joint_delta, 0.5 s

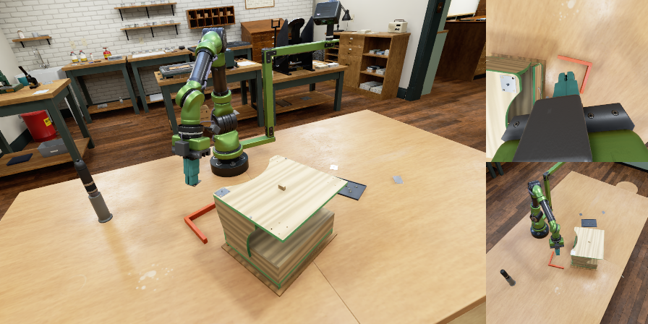R joints -10 5 -40 111 -18 59 6, 342 -199 964, 17 -20 -97, -76 -65 0, 3. Camera 957 -238 1350, -83 26 -50, 35 93 -9

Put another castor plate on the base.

R391471584428371660715497
